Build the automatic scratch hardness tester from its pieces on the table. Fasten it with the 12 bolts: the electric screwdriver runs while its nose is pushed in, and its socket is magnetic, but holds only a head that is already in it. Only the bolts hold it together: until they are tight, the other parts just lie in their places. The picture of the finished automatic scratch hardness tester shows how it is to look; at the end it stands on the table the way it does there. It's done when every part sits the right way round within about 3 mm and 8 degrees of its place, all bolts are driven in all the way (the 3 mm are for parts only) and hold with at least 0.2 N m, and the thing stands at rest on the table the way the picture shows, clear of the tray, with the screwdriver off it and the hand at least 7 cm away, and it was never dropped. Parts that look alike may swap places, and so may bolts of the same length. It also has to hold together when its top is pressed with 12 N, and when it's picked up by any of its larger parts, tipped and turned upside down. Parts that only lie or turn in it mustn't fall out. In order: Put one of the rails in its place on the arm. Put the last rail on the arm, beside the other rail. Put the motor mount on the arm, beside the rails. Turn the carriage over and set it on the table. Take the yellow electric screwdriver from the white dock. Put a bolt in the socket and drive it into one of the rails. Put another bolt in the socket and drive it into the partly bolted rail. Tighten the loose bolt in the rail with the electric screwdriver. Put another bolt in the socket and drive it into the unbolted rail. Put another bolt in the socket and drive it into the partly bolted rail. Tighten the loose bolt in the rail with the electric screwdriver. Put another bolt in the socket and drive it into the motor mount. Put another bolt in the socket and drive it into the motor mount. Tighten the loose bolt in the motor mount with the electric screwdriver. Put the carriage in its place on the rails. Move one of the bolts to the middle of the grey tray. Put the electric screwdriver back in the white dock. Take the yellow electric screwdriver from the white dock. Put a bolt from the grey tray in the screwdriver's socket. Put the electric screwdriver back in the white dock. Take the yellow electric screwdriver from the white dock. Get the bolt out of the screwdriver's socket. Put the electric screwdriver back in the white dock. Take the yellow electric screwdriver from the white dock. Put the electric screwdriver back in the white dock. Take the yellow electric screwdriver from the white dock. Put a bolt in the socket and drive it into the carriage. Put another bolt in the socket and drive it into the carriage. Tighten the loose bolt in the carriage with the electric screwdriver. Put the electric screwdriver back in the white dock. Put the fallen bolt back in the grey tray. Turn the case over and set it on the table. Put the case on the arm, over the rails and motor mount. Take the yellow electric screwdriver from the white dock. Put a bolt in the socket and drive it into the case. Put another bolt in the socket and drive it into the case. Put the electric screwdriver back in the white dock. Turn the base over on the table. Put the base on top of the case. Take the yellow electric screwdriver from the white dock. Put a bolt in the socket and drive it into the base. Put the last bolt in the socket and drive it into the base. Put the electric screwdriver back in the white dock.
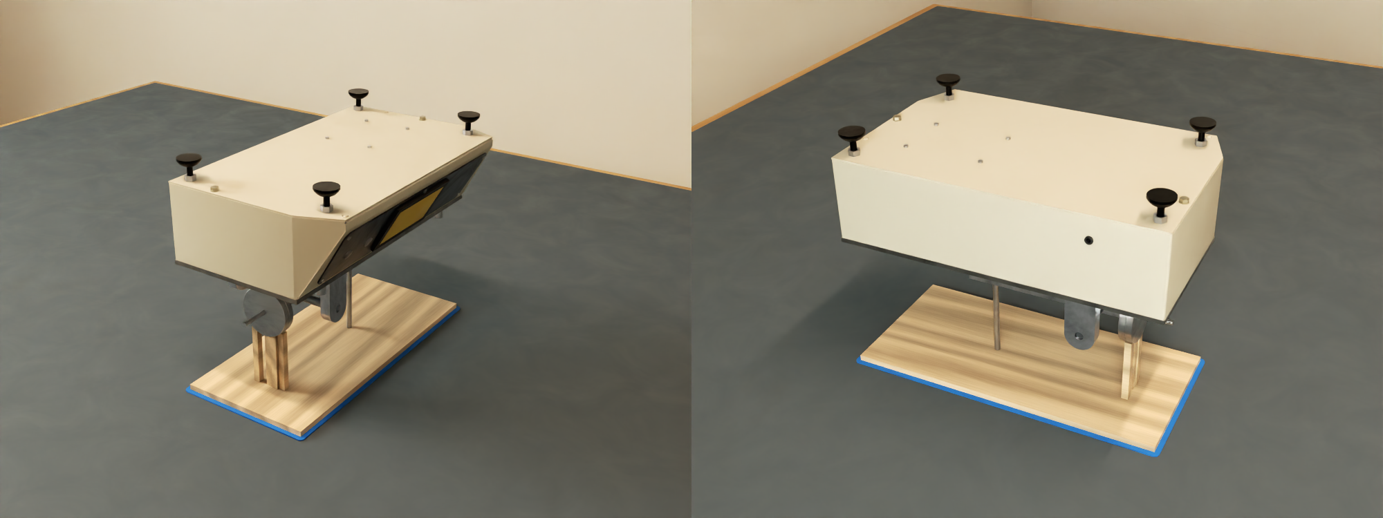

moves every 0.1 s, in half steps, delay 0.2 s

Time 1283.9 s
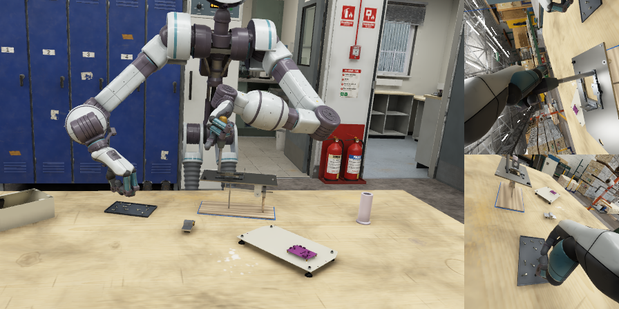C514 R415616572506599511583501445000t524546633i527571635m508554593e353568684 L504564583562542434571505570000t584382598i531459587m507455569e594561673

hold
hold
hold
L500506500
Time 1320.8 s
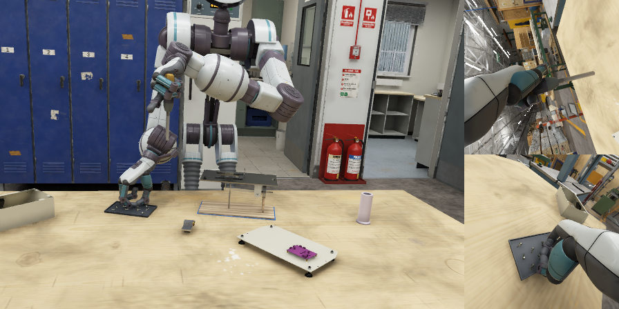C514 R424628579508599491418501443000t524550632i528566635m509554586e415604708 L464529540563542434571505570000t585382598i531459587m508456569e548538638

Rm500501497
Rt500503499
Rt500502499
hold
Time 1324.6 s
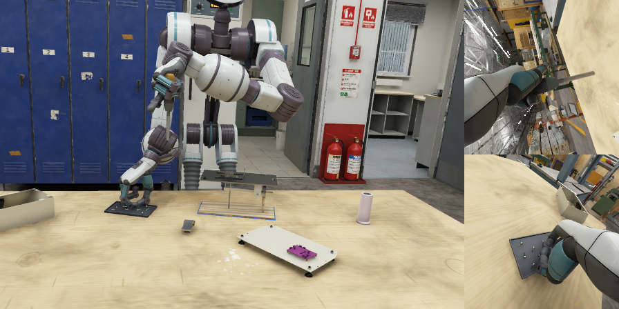C514 R424628579507599490418500443000t524550632i528566635m509555583e419604709 L465529540563542434571505570000t585382598i531459587m508456569e548538638

R500480498500494500500e463496491
R505464493500482500500t500503499i500497499m500500499e442490485 L500498502
R512456488500468500500m500501498
R520448481500454500500m500501497
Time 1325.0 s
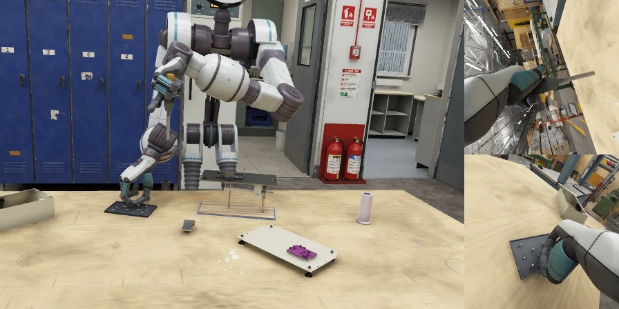C514 R424625578507599491420500440000t524550632i528566635m509555583e416604708 L465529540563542434571505570000t585382598i531459587m508456569e548538638

R527450479499444496500t501504498i501497498e431482476 L502500500
R526446472496442489500m500500498
R522446472494446478500 L502498500
R522442472491456462500
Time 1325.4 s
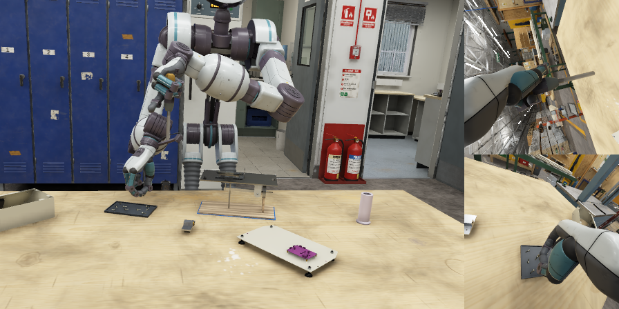C514 R429615574511599493445500417000t524550633i528566635m509556580e403600704 L465528541563542434571505570000t585382598i531459587m508456569e549538638

R523442474490464449500
R524442472491470441500 L502500502
R525442468492474437500 L502500502500500500500
R525442464496476434500
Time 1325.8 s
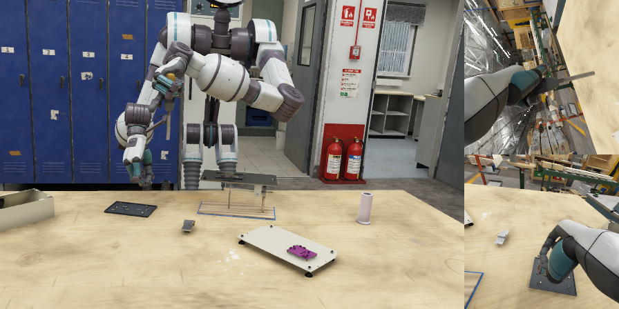C514 R435603569539592494473505404000t524550633i528566635m509556579e393597700 L465528541563542434571505570000t585382598i531459587m508456569e549538638

R526446462498474435500 L500498500
R528446463500474435500
R530448463504476436500
R532448463508476436500e548490432
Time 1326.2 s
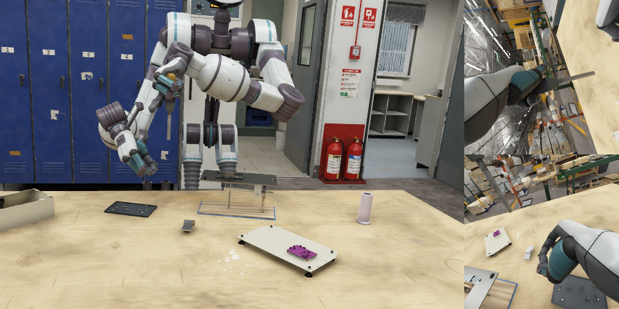C514 R442590562575566504496511401000t525550633i528566635m509556579e393595693 L466528541563541434571505570000t585382598i531459587m508456569e549538638

R532450461510476439500
R535454464513476441500 L502500500
R532460470514478450500
R525472478511484463500 L502498500
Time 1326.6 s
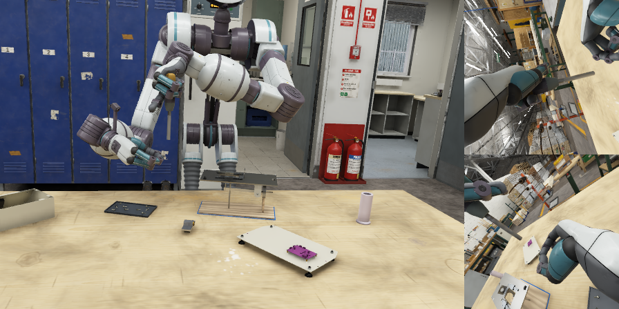C514 R450577555594527522519514403000t525551633i528566634m509556579e402593679 L466528541563541434571505570000t585382598i531459587m508456569e549538638

R515480487507492477500
L500498500
R502496500501500496500
hold
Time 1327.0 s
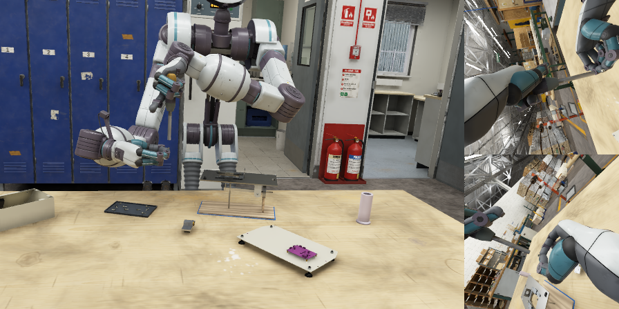C514 R455571551594502533533514407000t525551633i528566634m509556579e409590669 L466528541563541434571505570000t585382598i531459587m508456569e549538638

hold
hold
hold
hold
hold
